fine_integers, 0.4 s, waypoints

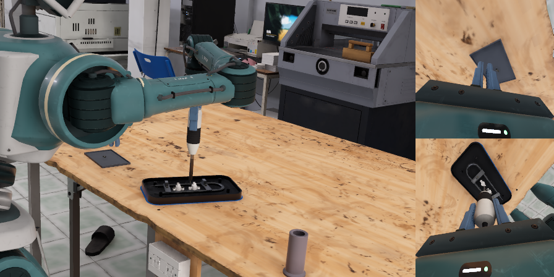R 479 -28 200, 0 1 -100, -77 -64 -1, 37. L 427 285 73, 13 3 -99, -64 77 -7, 8. Base. Camera -485 -1133 592, 65 71 -28, 75 -66 6
47930,-2771,20006,-28374,13303,29,3688,42669,28549,7262,-10313,28257,-323,800,0,0,0

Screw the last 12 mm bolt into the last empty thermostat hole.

47897,-2794,20064,-28382,13307,24,13,42858,33709,7314,-19001,23513,1336,900,-1,-20,-1
